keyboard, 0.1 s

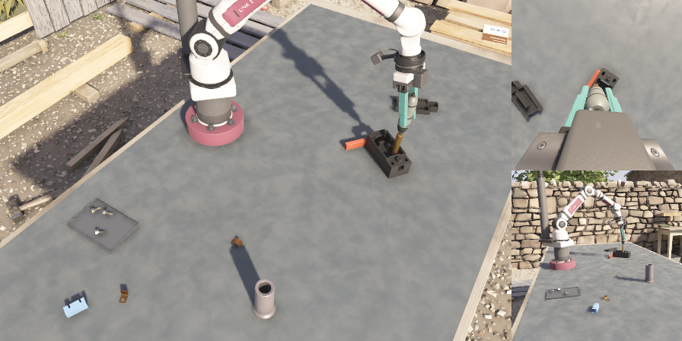R 384 729 863, 17 97 -17, -69 -1 -72, 30. Camera 880, 0 73 68, 100 0 0

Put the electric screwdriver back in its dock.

> r5 x30
